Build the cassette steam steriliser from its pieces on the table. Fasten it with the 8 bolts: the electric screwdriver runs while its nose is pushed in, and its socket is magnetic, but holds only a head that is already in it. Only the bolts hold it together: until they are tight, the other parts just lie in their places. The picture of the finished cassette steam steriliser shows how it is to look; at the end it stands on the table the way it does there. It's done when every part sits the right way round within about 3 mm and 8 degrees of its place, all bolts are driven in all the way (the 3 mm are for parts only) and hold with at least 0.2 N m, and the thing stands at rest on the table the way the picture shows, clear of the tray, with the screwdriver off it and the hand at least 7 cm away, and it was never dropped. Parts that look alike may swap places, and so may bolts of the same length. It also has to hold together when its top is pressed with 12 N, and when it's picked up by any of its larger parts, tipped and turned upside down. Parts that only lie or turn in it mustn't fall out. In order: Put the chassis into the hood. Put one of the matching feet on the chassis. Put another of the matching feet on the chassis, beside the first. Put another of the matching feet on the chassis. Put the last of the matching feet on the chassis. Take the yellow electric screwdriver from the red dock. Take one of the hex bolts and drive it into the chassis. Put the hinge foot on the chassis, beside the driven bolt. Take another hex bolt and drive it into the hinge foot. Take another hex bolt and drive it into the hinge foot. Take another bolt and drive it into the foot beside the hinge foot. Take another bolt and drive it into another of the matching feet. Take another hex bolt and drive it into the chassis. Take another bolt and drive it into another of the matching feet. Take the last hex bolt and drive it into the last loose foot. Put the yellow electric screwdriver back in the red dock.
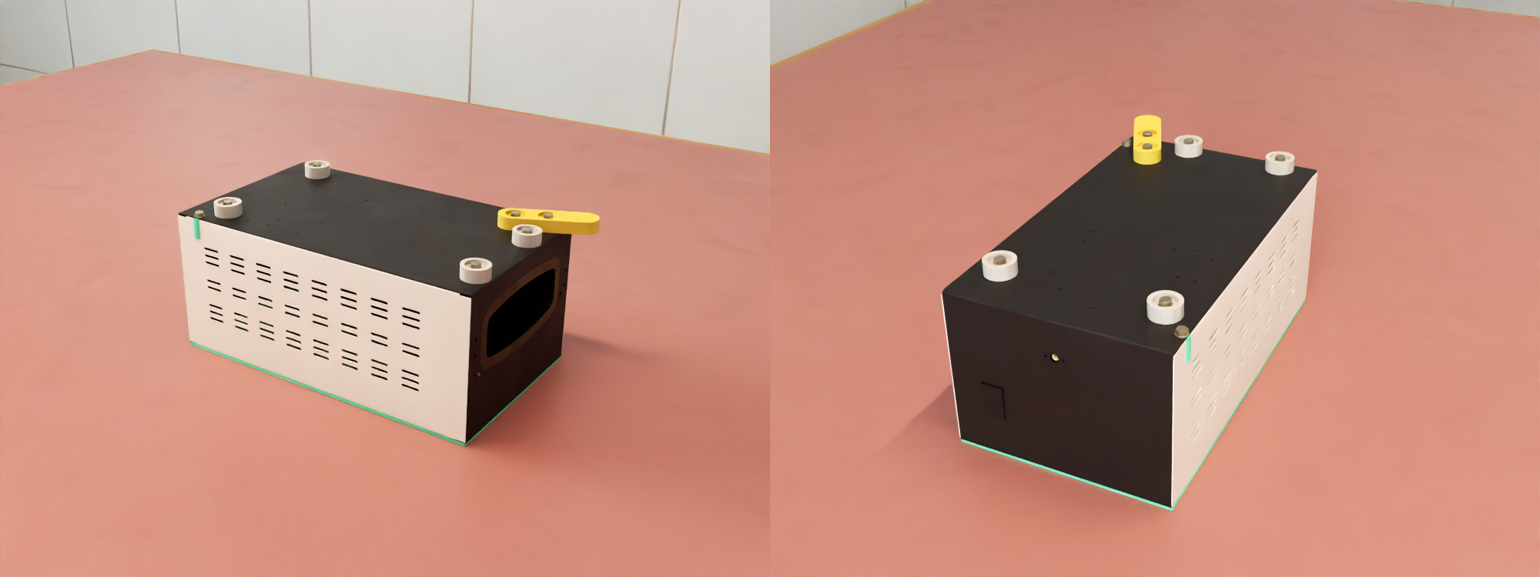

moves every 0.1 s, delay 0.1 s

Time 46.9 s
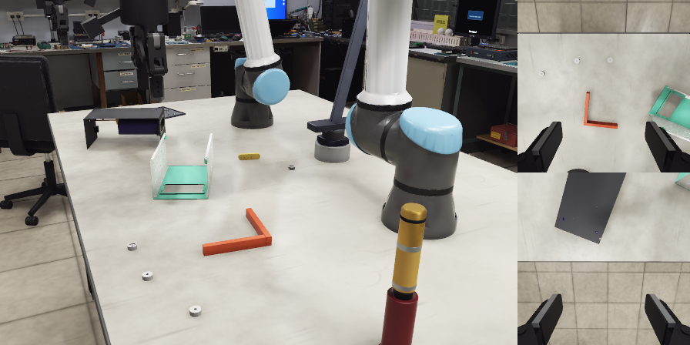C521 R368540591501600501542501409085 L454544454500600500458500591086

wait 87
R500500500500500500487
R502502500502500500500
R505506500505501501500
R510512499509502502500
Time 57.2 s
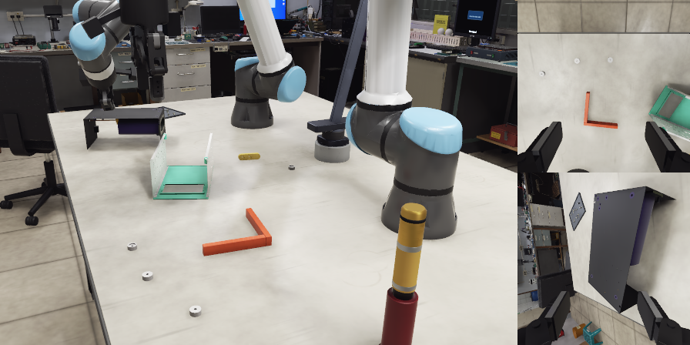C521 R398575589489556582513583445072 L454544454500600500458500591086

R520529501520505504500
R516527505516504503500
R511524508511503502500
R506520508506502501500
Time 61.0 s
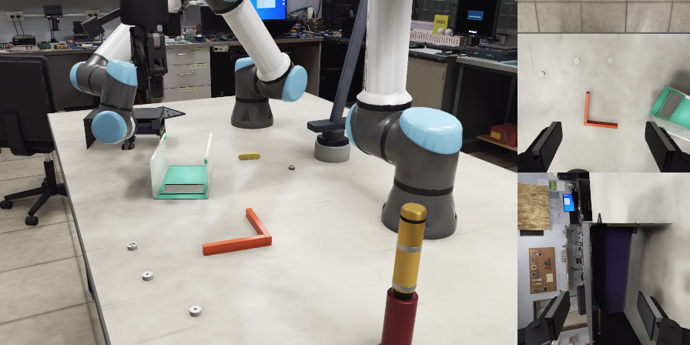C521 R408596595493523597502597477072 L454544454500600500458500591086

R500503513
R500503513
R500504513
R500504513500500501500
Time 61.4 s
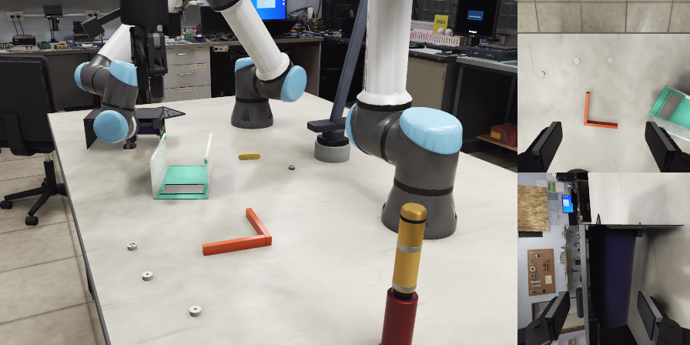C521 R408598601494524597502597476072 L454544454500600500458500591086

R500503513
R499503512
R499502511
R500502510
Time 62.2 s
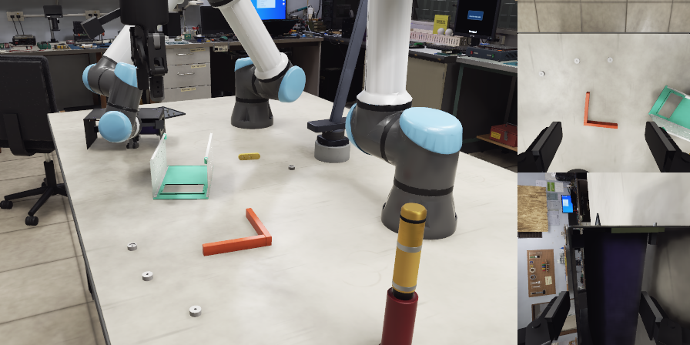C521 R408600609494524597501597476072 L454544454500600500458500591086

R499500500500500500460
R500500500500500500460
R500500500500500500460
R500500500499500500490
R500500501499500500490
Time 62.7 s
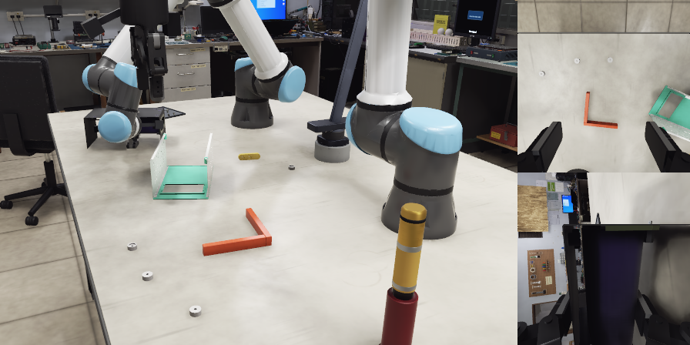C521 R407600609494524597501597476060 L454544454500600500458500591086

R500500501499500500490
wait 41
R500500500
R500497500
R500493500
R500486500
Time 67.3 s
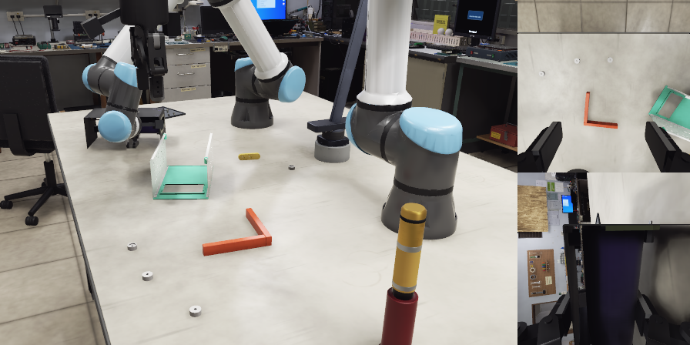C521 R407600609494524597501597476060 L454544454500600500458500591086

R500481499501501500500
R502475495501503500500
R505470491501506500500
R508466485501509500500
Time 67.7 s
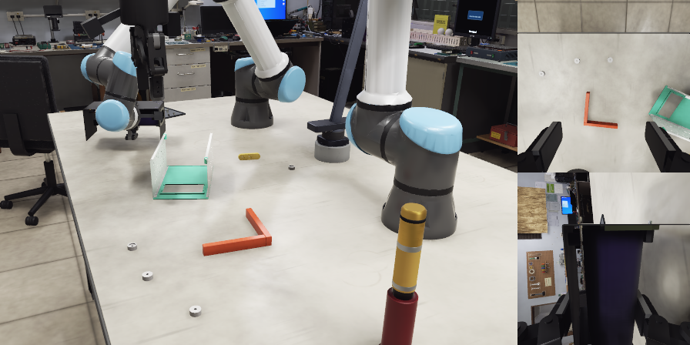C521 R408592608496525597501597475059 L454544454500600500458500591086

R511467480502513499500 L500500501501500500460
R514467475502516499500 L500500502503501501460
R515468472502518499500 L499500505506502501460
R516469470502519500500 L499500509510502502482
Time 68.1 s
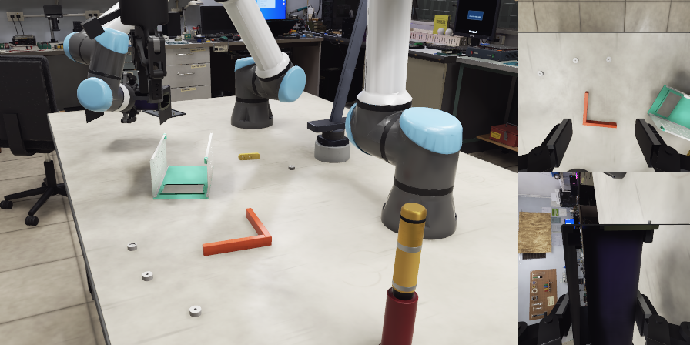C521 R412580602510525596498597475059 L454544454500600501458499591070

R516471469502519499500 L498500513514503502500
R516472468502520499500 L498500517519505503500
R516475469502520499500 L498500519523506504500
R516477470502519499500 L498500520525506504500
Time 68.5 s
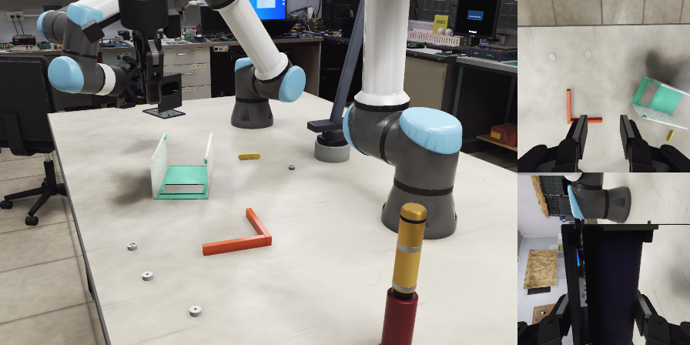C521 R419567588536525590491597476059 L453544459497598518462483591037

R516478469501519499500 L498500522526507504500
R516479469501520499500 L498499522526507505500
R516481469501520498500 L498499521526506505500
R516484468501520498500 L499499521526506504500
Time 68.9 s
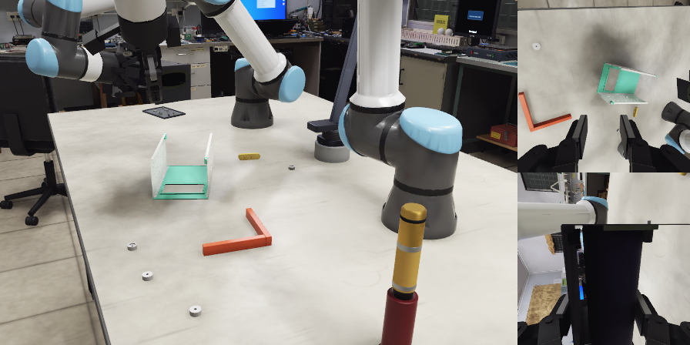C521 R425557575559525577484597480059 L452544468495586551473450582037

R516486467501520498500 L499499521526507504500
R515487467501520499500 L498499521527507504500
R515488468501519499500 L498499521526506504500
R516490468501519498500 L499499521526506504500
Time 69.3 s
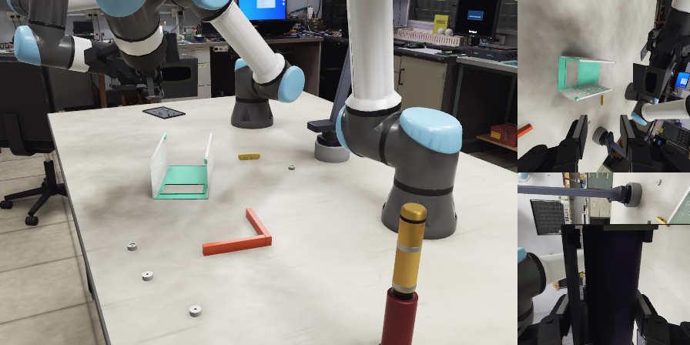C521 R433549559581525553479597487059 L452543479497557582486419556037

R516492468501520498500 L498498521526507504500
R515494468500520499500 L498498521526507504500
R514495467500520499500 L498498521524506504500
R515497467500519499500 L499499520520505503500
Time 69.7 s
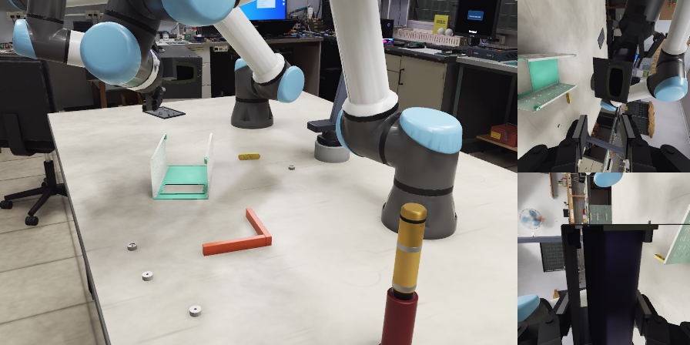C521 R440546546593524529477597493059 L451543488503524597495403524037

R514499469500519499500 L500499519515504502500
R512500473500516499500 L501499517510503501500
R508500478500513499500 L502500514507502501500
R506500484500510499500 L501501510
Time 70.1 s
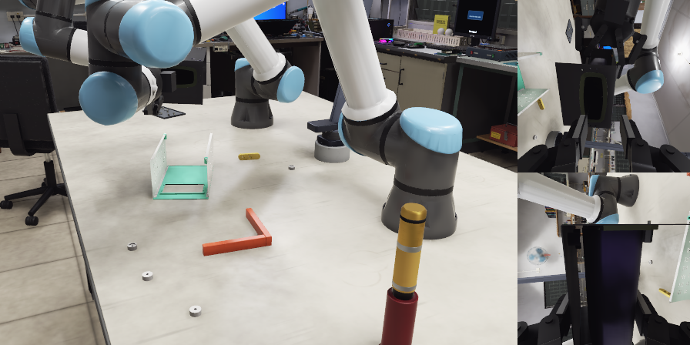C521 R446545534597523506477597499059 L451542495507504600500400504037

R504500491500507500500 L501500506
R502500496 L500500503
L500500501
hold
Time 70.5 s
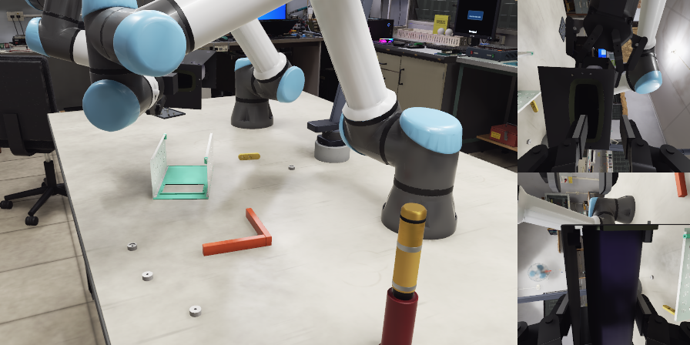C521 R448546528597524494476597502059 L451542499508500600500400500037

hold
hold
R500499500499500498500
hold
R500499500500500499500
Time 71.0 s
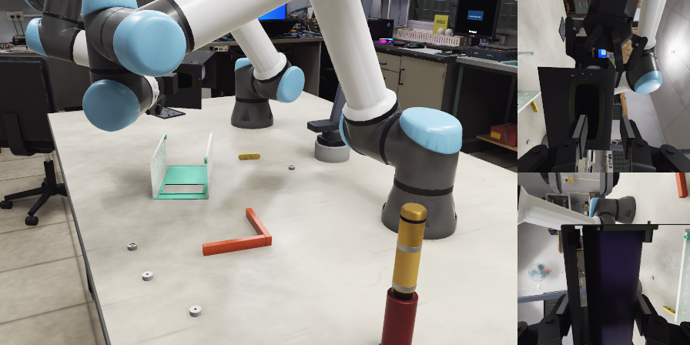C521 R448546528597523494477597502059 L451542499508500600500400500037

hold
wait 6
L501500501
L502500503
L503499506500499501500
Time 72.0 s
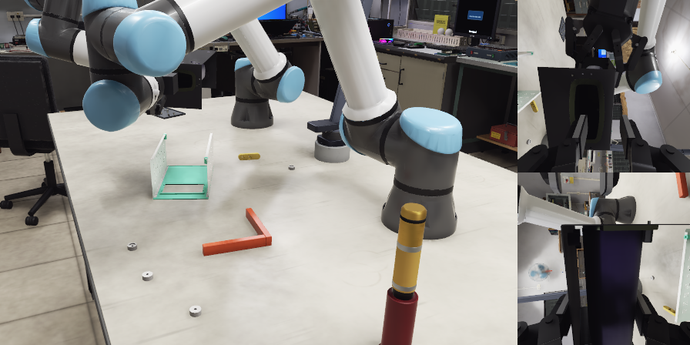C521 R448546528597523494477597502059 L451542499508500600500400500037

L504499509500499503500
L504500512500499503500
L504500513500499502500
L503499513500499501500
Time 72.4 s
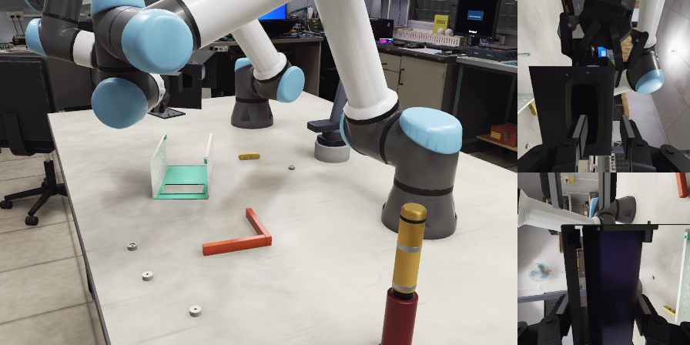C521 R448546528597523494477597502059 L453542503507500600503400500037

L502499513500499501500
L501500512
L501500512
L501500511
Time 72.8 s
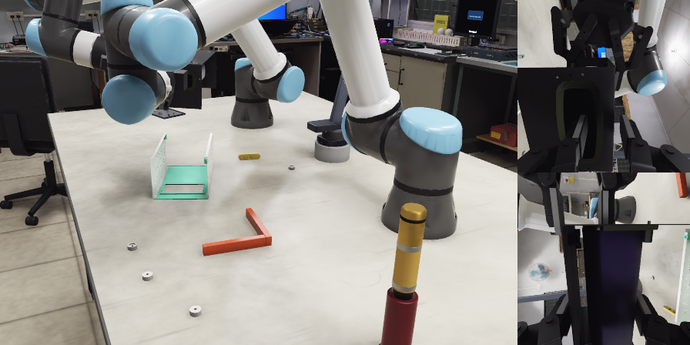C521 R448546528597523494477597502059 L454542508506500600505400499037

L501500510
L500500508
L500500506
hold
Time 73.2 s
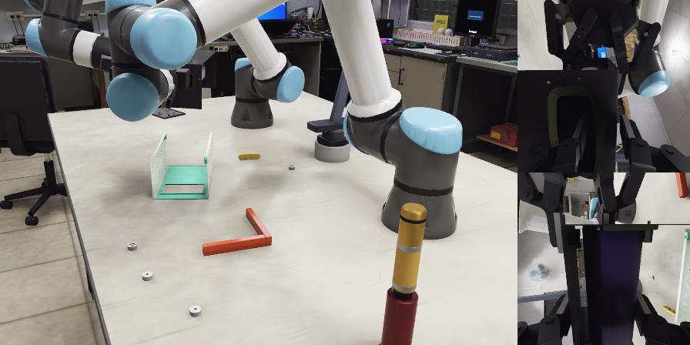C521 R448546528597523494477597502059 L454542513506500600505400499037

hold
L500500500500500500464
hold
hold
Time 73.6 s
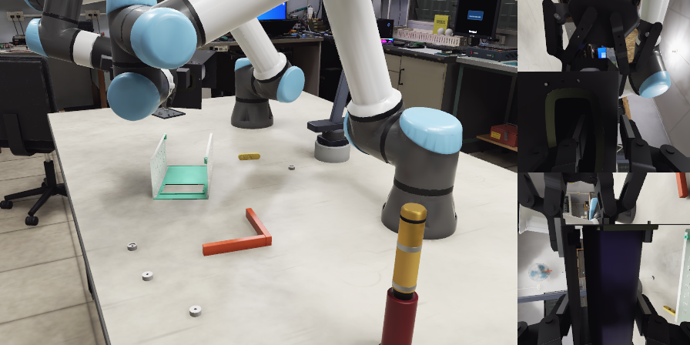C521 R448546528597523494477597502059 L454542514506500600505400500036

R500500499
hold
hold
hold
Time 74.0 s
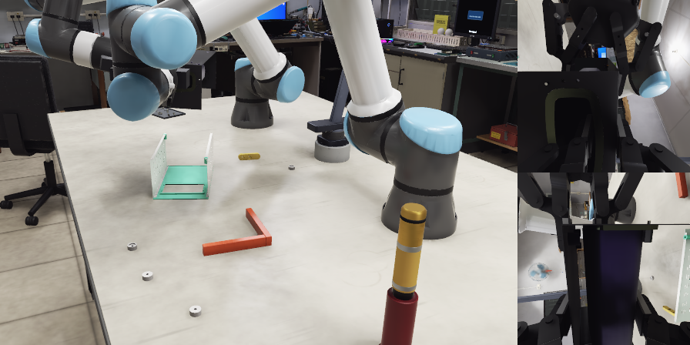C521 R448546528597523494477597502059 L454542513506500600505400500022

hold
R500499500
hold
R500499500500500500521
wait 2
R500501500
